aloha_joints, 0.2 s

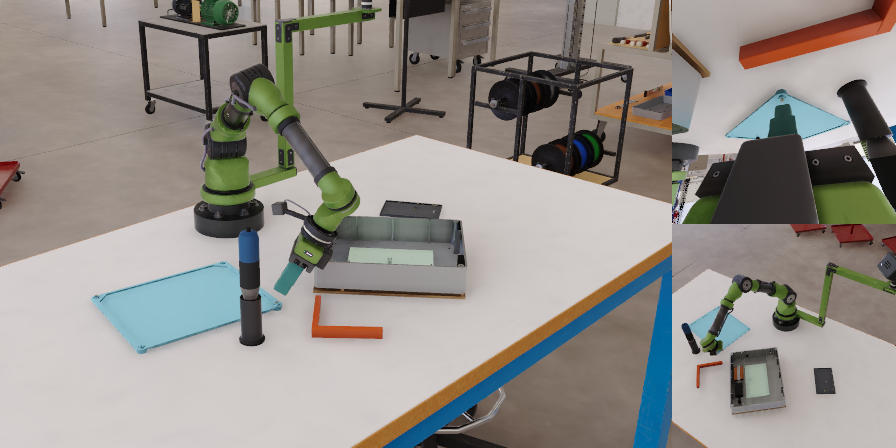R joints 26 49 20 81 -68 93 -60, 413 -191 51, -38 -35 -86, 65 -76 3, 0. Camera 1523 -1155 803, -65 65 -39, 71 71 0
[0.446, 0.852, 0.342, 1.409, -1.180, 1.621, -1.050, 0.00]

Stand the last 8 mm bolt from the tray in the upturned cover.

[0.420, 0.769, 0.339, 1.406, -1.173, 1.704, -1.129, 0.00]
